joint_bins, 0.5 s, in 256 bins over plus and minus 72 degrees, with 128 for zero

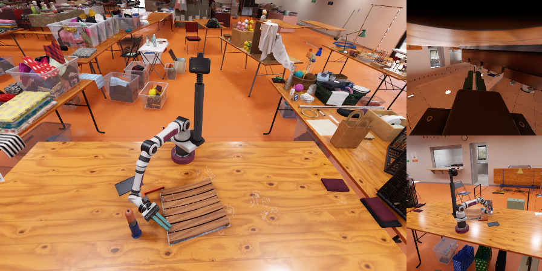R joints -13 79 72 64 99 2, 427 344 66, -9 99 -8, -99 -9 7, 6. Camera 667 728 979, -61 -50 -62, -66 75 5

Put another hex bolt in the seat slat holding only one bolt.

128 129 127 128 128 128 0
